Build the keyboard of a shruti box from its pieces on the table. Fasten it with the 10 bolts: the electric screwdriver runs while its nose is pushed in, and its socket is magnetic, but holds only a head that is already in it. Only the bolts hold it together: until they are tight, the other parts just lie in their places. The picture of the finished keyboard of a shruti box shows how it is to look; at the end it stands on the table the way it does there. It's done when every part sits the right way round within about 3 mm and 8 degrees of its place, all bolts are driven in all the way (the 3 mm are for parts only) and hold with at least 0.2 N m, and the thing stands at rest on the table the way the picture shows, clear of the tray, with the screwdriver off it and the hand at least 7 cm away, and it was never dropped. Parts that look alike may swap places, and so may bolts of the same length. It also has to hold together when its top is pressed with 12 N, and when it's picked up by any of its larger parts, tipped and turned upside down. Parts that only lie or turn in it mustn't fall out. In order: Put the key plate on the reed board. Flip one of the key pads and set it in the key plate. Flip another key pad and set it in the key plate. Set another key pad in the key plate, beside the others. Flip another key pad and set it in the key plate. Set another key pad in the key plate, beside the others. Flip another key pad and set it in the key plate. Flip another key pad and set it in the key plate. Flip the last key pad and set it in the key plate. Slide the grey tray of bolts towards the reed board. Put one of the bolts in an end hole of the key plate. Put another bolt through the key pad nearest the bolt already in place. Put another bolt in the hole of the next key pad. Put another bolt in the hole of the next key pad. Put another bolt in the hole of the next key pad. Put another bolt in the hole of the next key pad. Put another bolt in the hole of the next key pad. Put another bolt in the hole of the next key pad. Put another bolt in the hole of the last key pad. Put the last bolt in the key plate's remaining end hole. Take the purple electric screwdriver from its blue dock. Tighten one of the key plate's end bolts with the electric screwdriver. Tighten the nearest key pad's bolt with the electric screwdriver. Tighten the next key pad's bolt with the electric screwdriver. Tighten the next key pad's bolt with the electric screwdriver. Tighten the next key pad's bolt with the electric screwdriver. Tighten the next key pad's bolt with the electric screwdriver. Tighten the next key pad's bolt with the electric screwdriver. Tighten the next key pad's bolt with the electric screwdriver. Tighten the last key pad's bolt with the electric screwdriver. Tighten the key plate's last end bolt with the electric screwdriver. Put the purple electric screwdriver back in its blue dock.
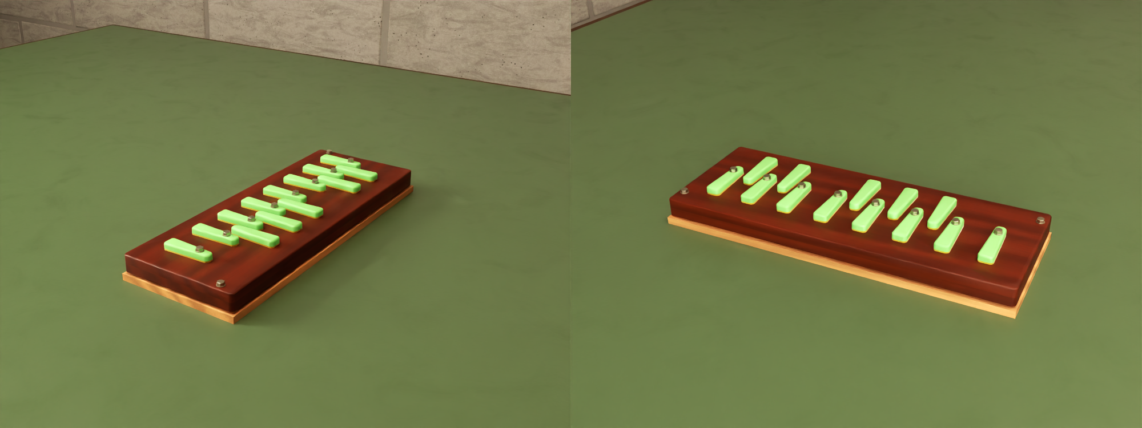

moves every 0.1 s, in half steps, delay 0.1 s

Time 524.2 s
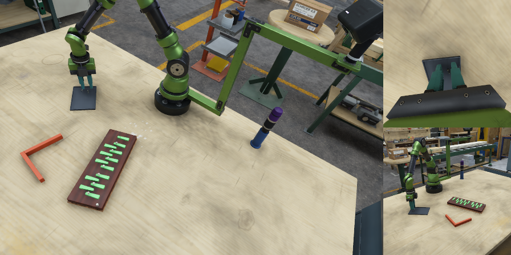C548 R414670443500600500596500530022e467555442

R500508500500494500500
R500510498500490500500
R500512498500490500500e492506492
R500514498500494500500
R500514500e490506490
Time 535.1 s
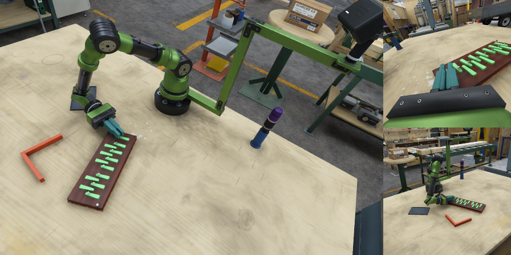C548 R464663376577518438437500422006e453583402

hold
hold
hold
hold
R500502502500500500514
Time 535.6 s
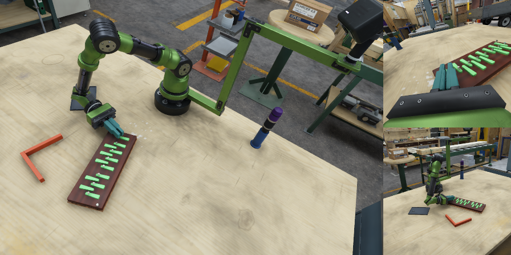C548 R464663376577518438437500422006e453583402

R500502502500500500507
hold
hold
hold
R500500500
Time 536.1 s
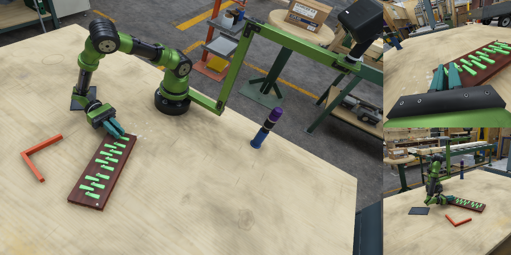C548 R464663376577517438437500422013e453583402

hold
R500498498
R498494500
R494488502502502502500
R486482509506504506512
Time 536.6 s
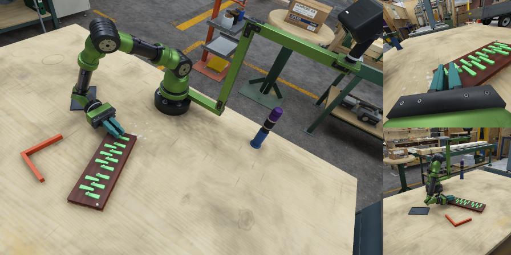C548 R463662376576518438437500423013e453582402

R467476518513508515500e526464501
R447476528521514523500
R432480543527520529500
R422488556534522532500
R423496568538524534500
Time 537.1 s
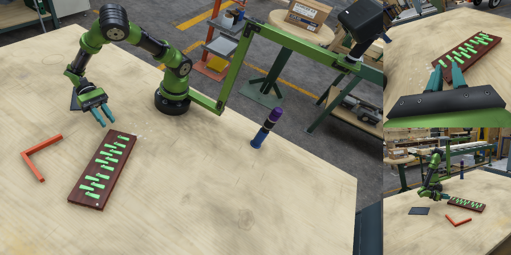C548 R448656386559548435426500433025e462571403

R430500579542524534500e533480486
R436504589546526532500
R438506593547526530500
R436508597549526528500
R434512597551526526500e508528458
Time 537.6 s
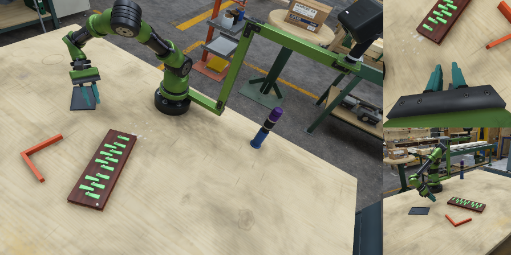C548 R431657408528582451413500451025e469567400

R428518595551526524500
R428524591551526522500
R436530583547524516500
R445532571541518512500e474576461
R464530548528512509500
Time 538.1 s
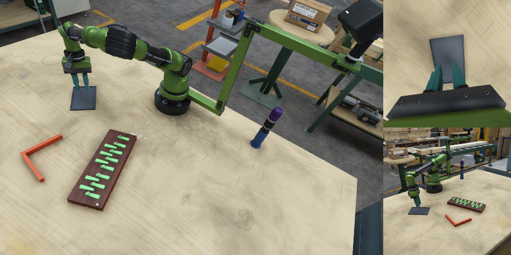C548 R413662432503599489404500473025e467579389

R483524523516506503500
R494516508
R500508502502502500500
hold
hold
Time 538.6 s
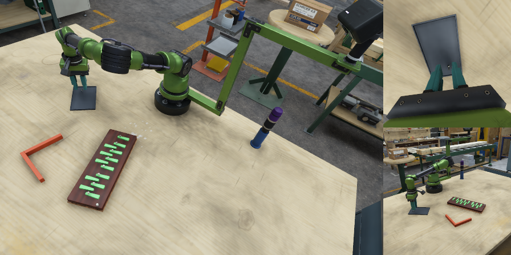C548 R410667437500600500402500478025e464589385

hold
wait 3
Re503472514
Re506442534
R500500500e506432546
Re506434550
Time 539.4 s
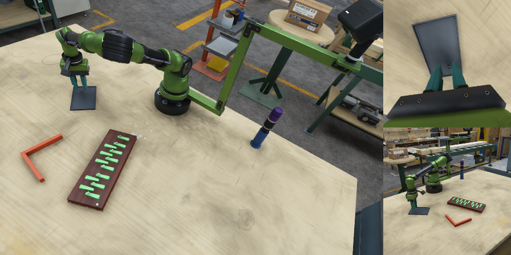C548 R410667437501600500402501478025e465579391

Re506440554
Re505446556
Re505454556
Re505460556
Re503464556
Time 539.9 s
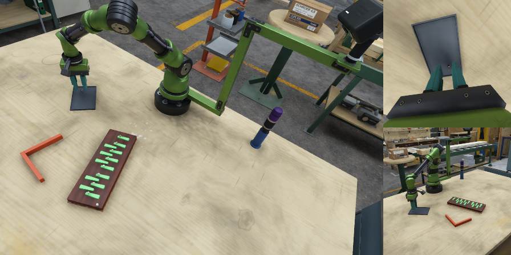C548 R410667437500600500402500478025e466565407

Re502470554
Re502474552
Re502478552
Re500482550
hold
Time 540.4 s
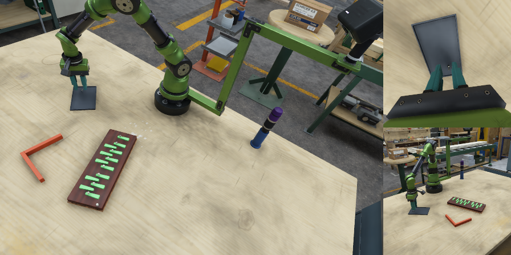C548 R410667437500600500402500478025e466559419

Re501496514
hold
hold
R500500500
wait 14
R500500500500500500485
hold
R500502500
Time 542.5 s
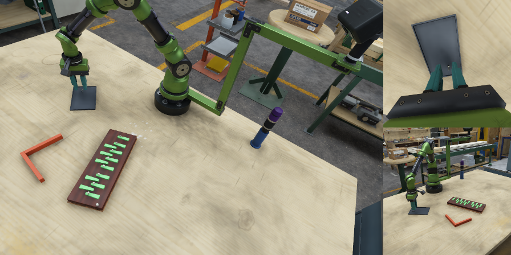C548 R410667437500600500402500478025e466558423

R500508498500504500500
R498514498500506500500
R498518498500508500500
R498522496500510502500
R500522496
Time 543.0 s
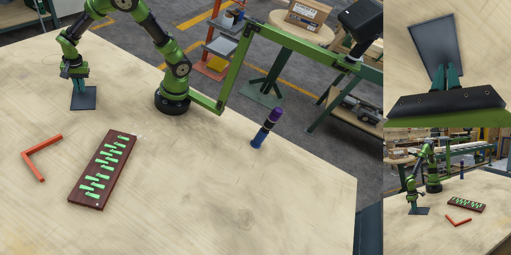C548 R409670437500600500401500483010e464559422

R500518498500504500500
R500514500
R500510500
hold
R500504500
R500504500500500500490
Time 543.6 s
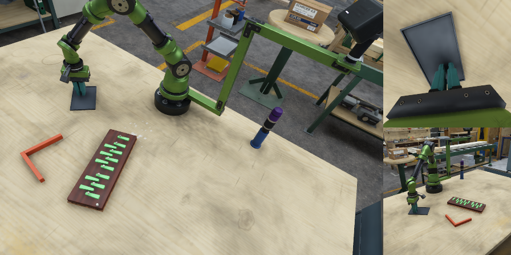C548 R409674436500600500401500486010e462561421

hold
hold
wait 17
R500500500
R504492496498498500500
R509478488492494498500
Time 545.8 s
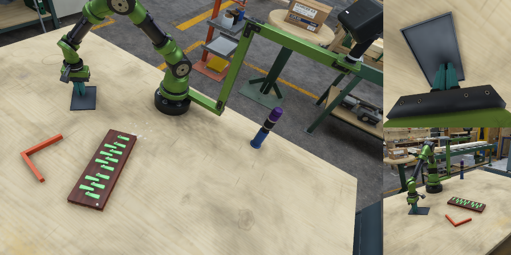C548 R409673436500600499401500486006e463561422

R521464471480490495500
R536456452466486494500
R547456434455482490500
R556462421447478484500
R564476417443474481500
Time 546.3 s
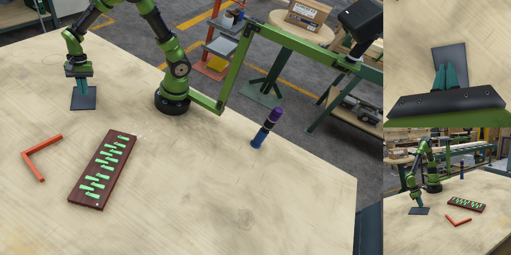C548 R420662421510594467404500471006e469554431

R568486415441474479500
R566492411441474475500
R564494407441474471500
R566494409442474469500
R570492417446474468500e442554495
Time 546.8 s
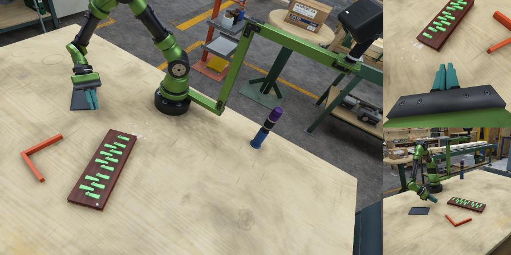C548 R438660397543558431415500448006e458562436

R575490430452476468500
R572490445458478468500
R554500463469484475500
R537510478481490483500
R520514491492494490500
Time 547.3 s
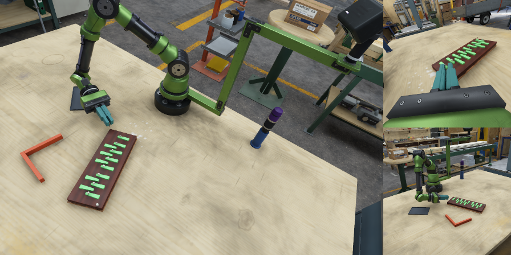C548 R454659384564521426425500434006e447574436

R508514498
R502512500500500500500
hold
hold
hold
hold
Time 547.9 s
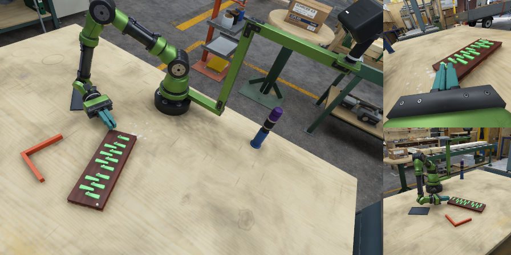C548 R456661383566518427426500433006e444579435

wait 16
R500502500
R498504500
R498506500
R500506500
R500506500
R500504500
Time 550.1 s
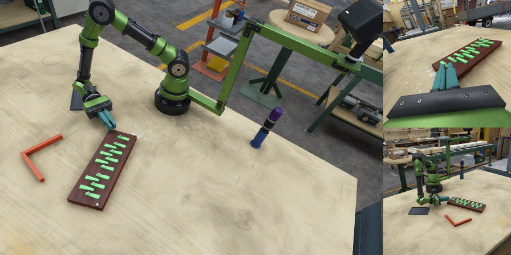C548 R455662383566518427426500433006e443580435

R500502502
R500502502
hold
hold
hold
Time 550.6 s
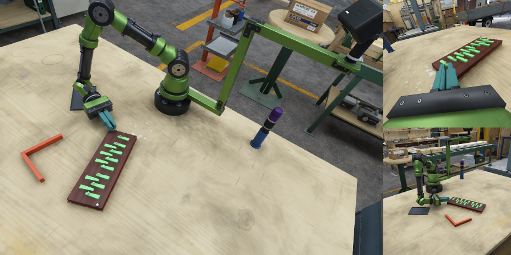C548 R455663383566518427426500433006e443580435

hold
hold
hold
hold
hold
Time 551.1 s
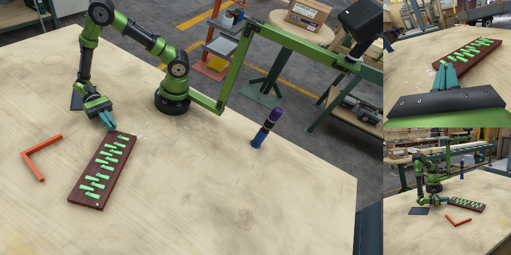C548 R455663383566518427426500433006e443580435

hold
hold
hold
R500504500
R500508500
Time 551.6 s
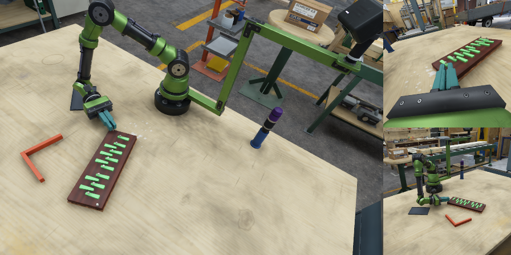C548 R455663383566518427426500433006e443580435

R500508500
R500508500
hold
hold
hold
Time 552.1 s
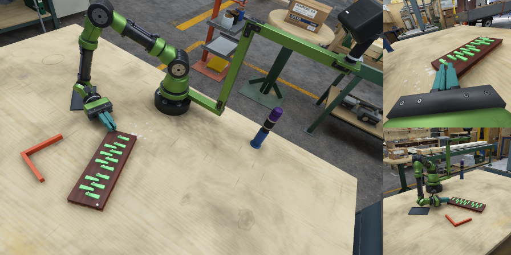C548 R455664383566517427426500433006e442582435

hold
hold
hold
hold
hold
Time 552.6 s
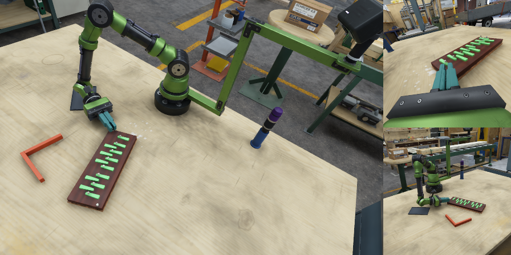C548 R455664383566517427426500433006e442582435

hold
hold
hold
hold
hold
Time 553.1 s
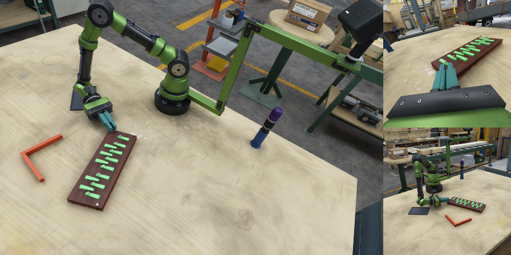C548 R455664383566517427426500433006e442582435

hold
hold
hold
hold
hold
hold
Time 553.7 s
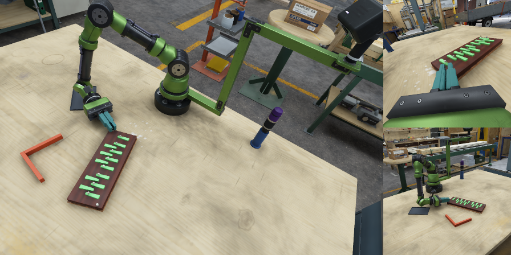C548 R455664383566517427426500433006e442582435

hold
hold
hold
hold
hold
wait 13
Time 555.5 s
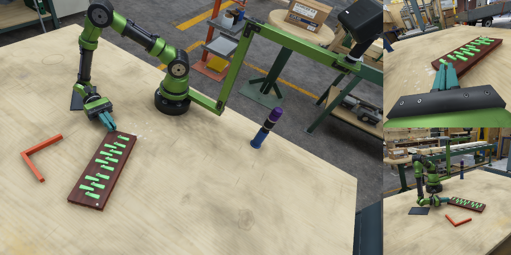C548 R455664383566517427426500433006e442582435

hold
hold
hold
hold
hold
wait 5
